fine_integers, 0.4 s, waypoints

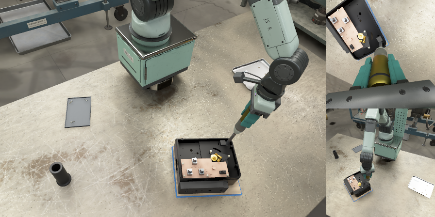R 484 14 223, -5 -10 -99, -65 76 -4, 33. Camera 662 -489 829, -46 40 -80, 57 82 8
48370,1363,22288,10470,-28697,1162,3318

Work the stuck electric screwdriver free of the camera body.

48503,1849,22298,10498,-28723,1959,2298
